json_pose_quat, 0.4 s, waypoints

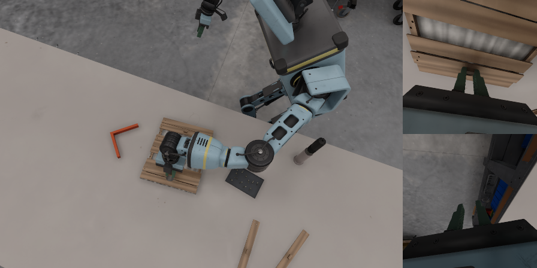R 433 -271 928, 24 -1 -97, 18 98 4, 28. L 653 407 801, 10 23 -97, -91 41 0, 17. Base. Camera 610 707 1811, -10 -42 -90, -99 15 5
{"right": {"position": [0.433, -0.271, 0.928], "rotation": [0.123, 0.094, 0.988, 0.006], "gripper": 0.028}, "left": {"position": [0.653, 0.407, 0.801], "rotation": [0.108, -0.539, 0.832, 0.071], "gripper": 0.017}, "base": [0.000, 0.000, 0.000]}

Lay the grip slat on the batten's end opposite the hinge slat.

{"left": {"position": [0.652, 0.407, 0.796], "gripper": 0.000}}
